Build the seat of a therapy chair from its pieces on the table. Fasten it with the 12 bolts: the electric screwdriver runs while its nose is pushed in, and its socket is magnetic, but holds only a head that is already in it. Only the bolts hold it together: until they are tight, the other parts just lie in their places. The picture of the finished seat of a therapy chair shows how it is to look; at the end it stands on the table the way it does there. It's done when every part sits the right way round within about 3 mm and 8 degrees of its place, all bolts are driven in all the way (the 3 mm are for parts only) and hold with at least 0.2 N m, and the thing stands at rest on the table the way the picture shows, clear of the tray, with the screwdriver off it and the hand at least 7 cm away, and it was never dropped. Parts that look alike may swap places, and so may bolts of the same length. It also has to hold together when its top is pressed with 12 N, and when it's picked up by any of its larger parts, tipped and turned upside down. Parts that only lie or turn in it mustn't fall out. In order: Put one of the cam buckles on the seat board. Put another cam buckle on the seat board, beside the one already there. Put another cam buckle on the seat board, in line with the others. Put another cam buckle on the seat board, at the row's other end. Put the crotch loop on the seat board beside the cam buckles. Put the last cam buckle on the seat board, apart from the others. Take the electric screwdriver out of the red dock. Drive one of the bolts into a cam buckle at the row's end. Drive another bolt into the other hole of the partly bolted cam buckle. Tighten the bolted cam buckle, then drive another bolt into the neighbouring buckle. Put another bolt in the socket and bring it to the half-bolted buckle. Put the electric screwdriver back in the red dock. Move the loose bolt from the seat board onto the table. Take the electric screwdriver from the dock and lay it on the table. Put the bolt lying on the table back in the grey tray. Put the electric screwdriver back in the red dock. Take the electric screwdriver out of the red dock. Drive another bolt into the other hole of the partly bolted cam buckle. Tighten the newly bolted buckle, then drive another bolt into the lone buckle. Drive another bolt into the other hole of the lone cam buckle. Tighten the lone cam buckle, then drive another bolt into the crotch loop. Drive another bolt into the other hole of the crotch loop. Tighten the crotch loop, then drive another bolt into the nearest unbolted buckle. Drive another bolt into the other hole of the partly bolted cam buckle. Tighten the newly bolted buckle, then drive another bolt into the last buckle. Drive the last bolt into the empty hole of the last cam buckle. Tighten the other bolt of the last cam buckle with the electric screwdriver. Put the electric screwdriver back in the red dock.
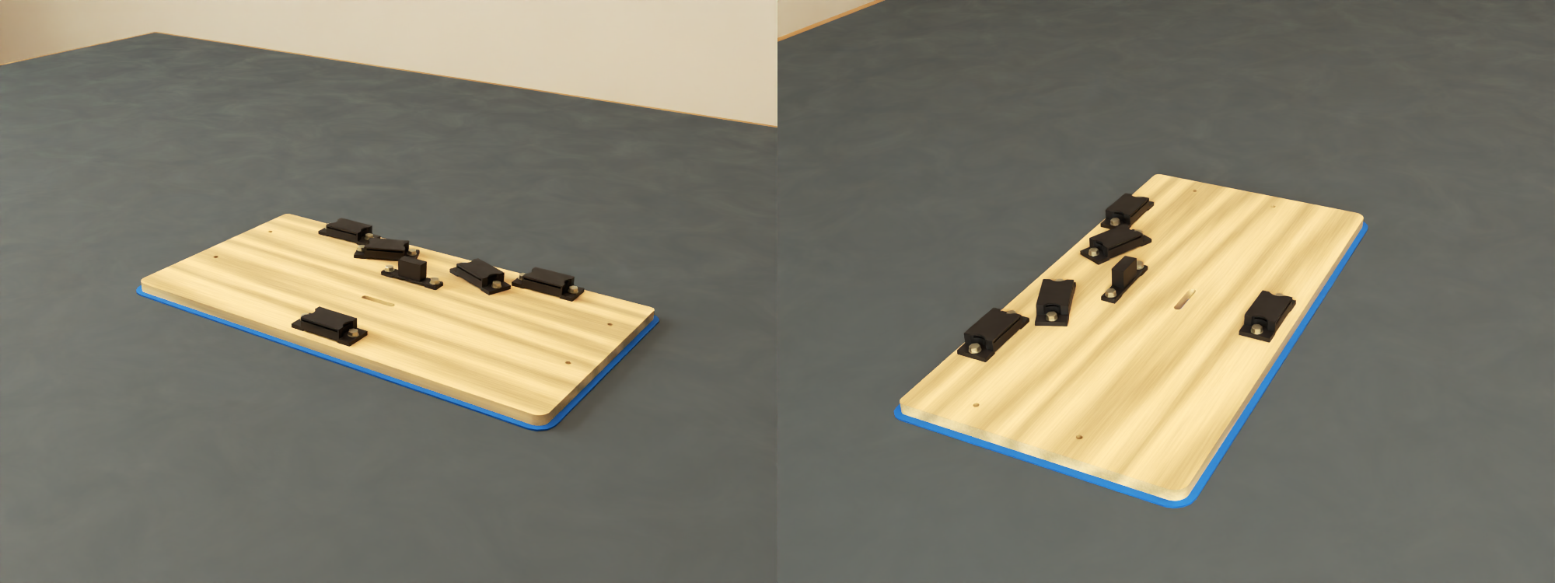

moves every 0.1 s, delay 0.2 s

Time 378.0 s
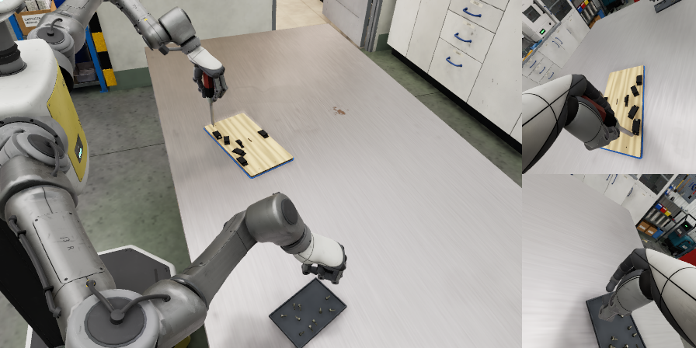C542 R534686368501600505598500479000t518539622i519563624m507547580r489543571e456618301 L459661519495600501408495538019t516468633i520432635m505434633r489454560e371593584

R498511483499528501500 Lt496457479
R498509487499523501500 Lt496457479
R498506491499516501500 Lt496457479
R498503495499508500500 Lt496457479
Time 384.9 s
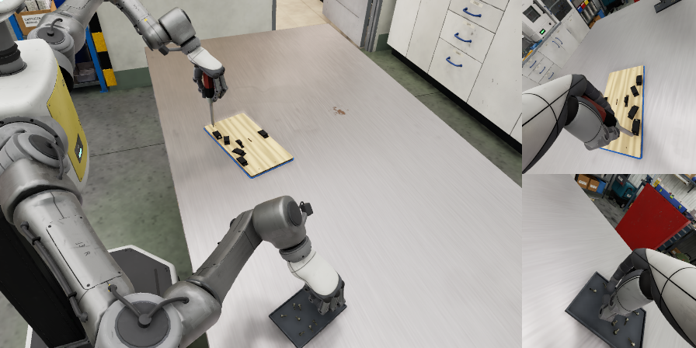C542 R534693360503600503574500432000t518539622i519563624m507547580r489543571e460626305 L459661519495600502407495538019t516468633i520432635m505434633r489454560e371593584

R511509509 L499508497t496457479
R507508506 L498504498t496457479
R501505502 L498501499t496457479
R498503500 L500500499t496457479
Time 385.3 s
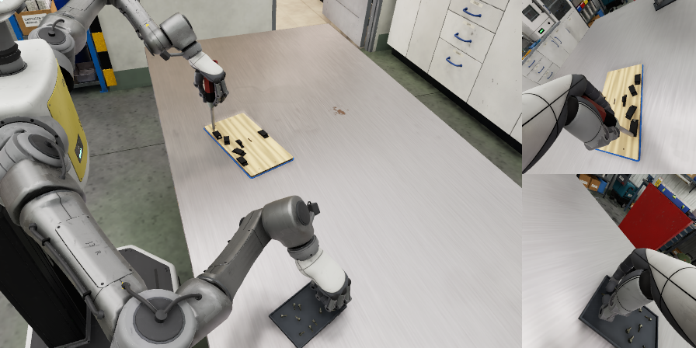C542 R538697363502600503573500432000t518539622i519563624m507547580r489543571e463631309 L460665518495600502407495538019t516468633i520432635m505434633r489454560e373595584

Re502498501 L503499498t496457479
L501499499t496457479
L497499500t496457479
L497499500t496457479
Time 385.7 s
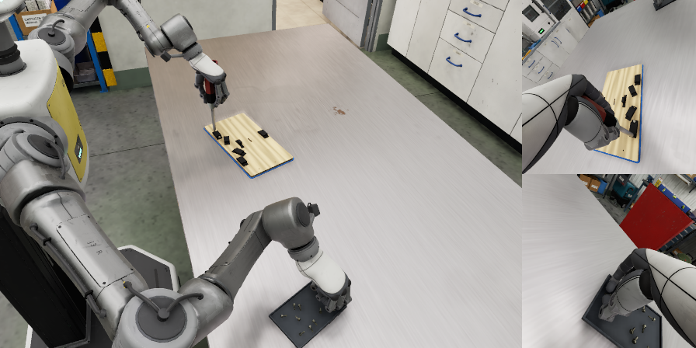C542 R538697363503600503574500432000t518539622i519562623m507547580r489543571e463630309 L460665517495600501408495538019t516468633i520432635m505434633r489454560e374596584

L501498499t496457479
L501498500t496457479
Ri499500501 L498499502t496457479
L499499501t496457479
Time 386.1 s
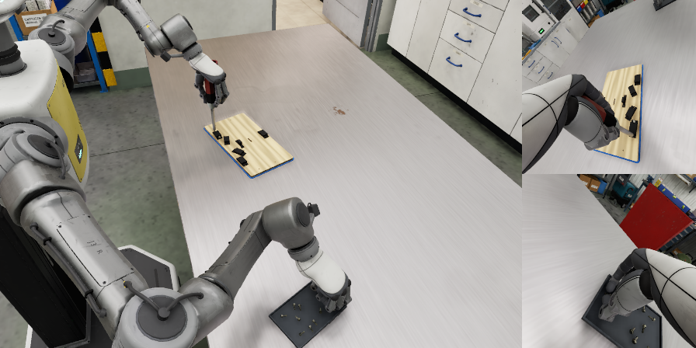C542 R538697363503600503573500432000t518539622i519562623m507547580r489543571e463630309 L460665517495600501408495538019t516468633i520432635m505434633r489454560e374596584

Ri499501501 L502499499t496457479
L501499499t496457479
L497499499t496457479
Lt496457479
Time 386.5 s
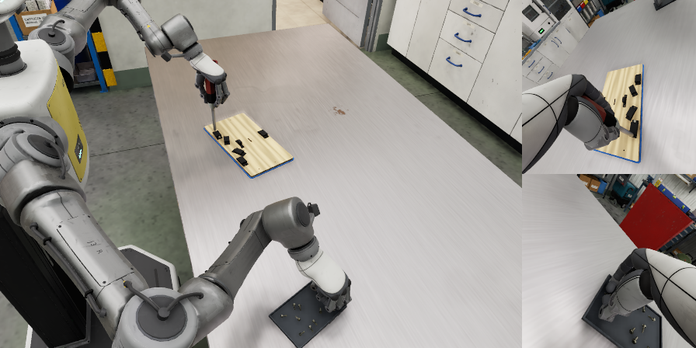C542 R538697363503600503573500432000t518539622i519562623m507547580r489543571e463630309 L461665518495600501407495538019t516468633i520432635m505434633r489454560e374596584

L500499499t496457479
Lt496457479
L499499500t496457479
Lt496457479
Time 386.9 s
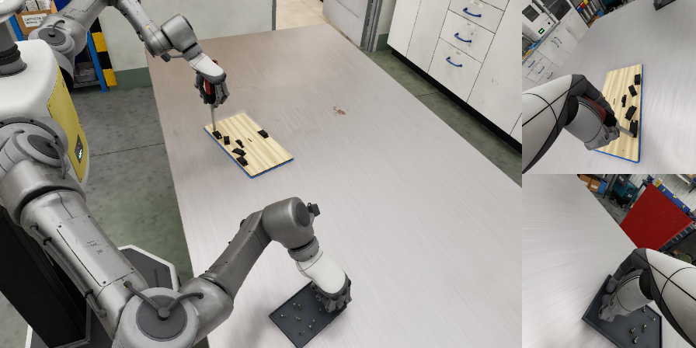C542 R538697363503600503573500432000t518539622i519562623m507547580r489543571e463630309 L460665517495600501407495538019t516468633i520432635m505434633r489454560e374596584

Lt496457479
Ri499502501 Lt496457479
Lt496457479
Lt496457479
